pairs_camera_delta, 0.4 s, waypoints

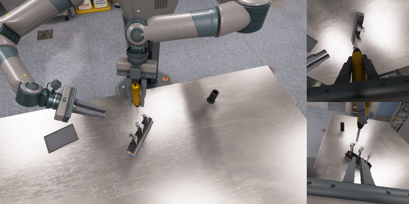R -208 45 760, 83 28 49, 5 83 -55, 14. L -63 1 701, -6 81 58, 100 10 -2, 33. Camera 922, 3 -50 -87

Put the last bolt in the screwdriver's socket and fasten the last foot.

R: position x=-37 y=-18 z=-18 rotation rx=-6.6 ry=-25.7 rz=+18.2 | L: position x=+40 y=-6 z=+18 rotation rx=+0.4 ry=+0.2 rz=-0.1 grip=-33
